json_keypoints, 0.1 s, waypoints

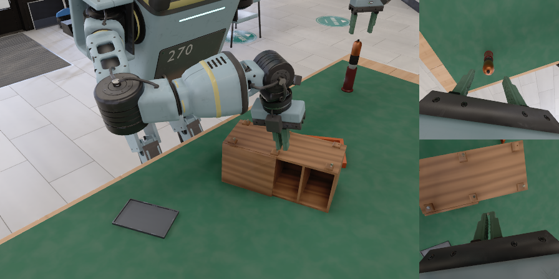R 524 -86 209, 7 23 -97, 92 35 15, 6. L 313 656 254, 0 0 -100, -57 -82 0, 62. Base. Camera 945 -726 752, -59 56 -58, 69 72 -1
{"right": {"points": [515.2, -114.1, 325.3, 511.4, -90.5, 207.0, 535.6, -81.3, 211.0]}, "left": {"points": [313.5, 655.9, 374.3, 289.9, 622.1, 254.3, 337.0, 689.5, 254.2]}, "base": [0.0, 0.0, 0.000]}

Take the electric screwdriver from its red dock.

{"right": {"points": [562.0, -38.5, 329.4, 547.4, 6.8, 218.8, 566.9, 12.0, 220.2]}, "left": {"points": [313.1, 655.6, 374.3, 289.3, 621.5, 254.3, 337.4, 689.4, 254.3]}, "base": [0.2, -0.3, 0.000]}
